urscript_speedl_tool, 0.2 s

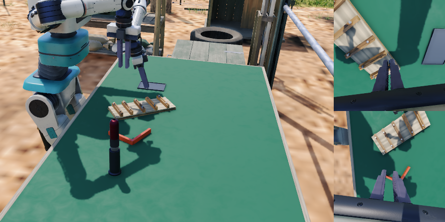R -148 551 1426, 0 100 1, 97 0 -24, 18. L -61 743 1659, 30 95 1, -4 0 100, 6. Base. Camera 1598, 3 47 88, 100 -6 0

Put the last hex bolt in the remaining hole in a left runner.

speedl(in_tool([0.000, 0.000, 0.000, 0.00, 0.00, 0.00]), a=5) # right
rq_move(219) # right
speedl(in_tool([0.022, -0.076, 0.022, 0.15, -0.42, 0.46]), a=5) # left
rq_move(255) # left
set_base([0.000, 0.000, 0.00])
